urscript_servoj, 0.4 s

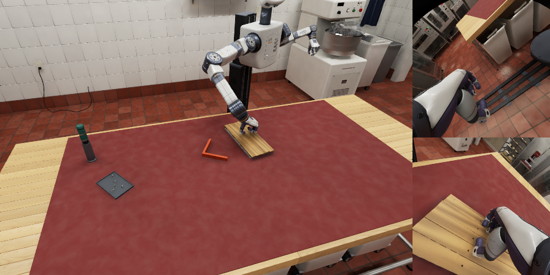R joints 35 87 -60 72 134 -70 -100, 382 -570 18, -6 -1 -100, 37 93 -3, 17, tips 17 24 107, 17 70 108, 7 43 74, -10 40 66, -22 39 60. L joints -47 53 82 62 93 -106 -93, 117 733 92, -1 0 -100, -82 58 0, 17, tips 17 -24 106, 17 -70 108, 6 -43 74, -10 -40 66, -21 -39 59. Torso joints 629. Base. Camera 1014 -1553 833, -56 58 -59, 72 70 0
servoj([0.6054, 1.5246, -1.0512, 1.2522, 2.3427, -1.2190, -1.7439]) # right
rq_move(209) # right
set_thumb([0.017, 0.024, 0.107]) # right
set_index([0.017, 0.070, 0.108]) # right
set_middle([0.007, 0.043, 0.074]) # right
set_ring([-0.010, 0.040, 0.066]) # right
set_little([-0.022, 0.039, 0.060]) # right
servoj([-0.8257, 0.9214, 1.4353, 1.0792, 1.6147, -1.8503, -1.6239]) # left
rq_move(210) # left
set_thumb([0.017, -0.024, 0.106]) # left
set_index([0.017, -0.070, 0.108]) # left
set_middle([0.006, -0.043, 0.074]) # left
set_ring([-0.010, -0.040, 0.066]) # left
set_little([-0.021, -0.039, 0.059]) # left
set_torso([0.629])
set_base([0.000, 0.000, 0.0000])

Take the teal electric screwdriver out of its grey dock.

servoj([0.6054, 1.5236, -1.0504, 1.2441, 2.3426, -1.2247, -1.7482]) # right
set_ring([-0.010, 0.041, 0.066]) # right
set_little([-0.021, 0.039, 0.059]) # right
rq_move(209) # left
set_index([0.016, -0.070, 0.108]) # left
